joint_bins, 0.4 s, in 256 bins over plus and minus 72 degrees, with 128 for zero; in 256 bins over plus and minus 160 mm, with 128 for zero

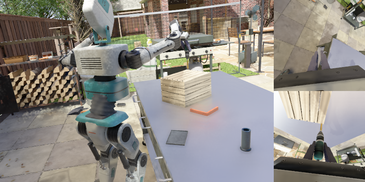R joints 103 29 -82 54 -112 82 -139, 727 -316 1115, 54 -17 -82, 30 95 0, 34. L joints 69 67 -40 117 -109 103 108, 489 372 1067, 48 10 -87, 83 -35 43, 12. Torso joints 342. Base. Camera -1069 -991 1380, 79 54 -29, 53 -84 -11

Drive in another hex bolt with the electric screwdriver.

127 128 128 129 128 127 129 0 128 128 128 128 128 128 128 24 128 128 128 128
